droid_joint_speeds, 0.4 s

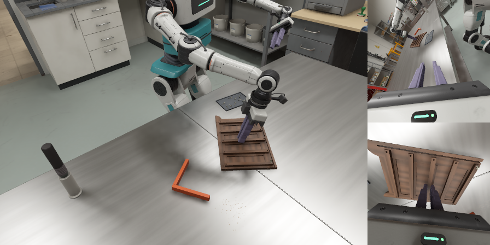R joints 75 32 -83 38 -105 93 -26, 552 -415 34, -22 -16 -96, 54 -84 1, 11. L joints 31 70 -46 81 -37 73 -142, 439 282 124, 10 -91 -41, -77 19 -61, 27. Torso joints 347. Base. Camera 798 -1084 703, -48 61 -64, 82 56 -8

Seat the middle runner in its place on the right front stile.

[0.01, 0.03, 0.01, 0.03, 0.02, 0.02, -0.01, 1.00, 0.00, 0.00, 0.00, 0.00, 0.00, 0.00, 0.00, 0.79, 0.000, 0.000, 0.000, 0.000]
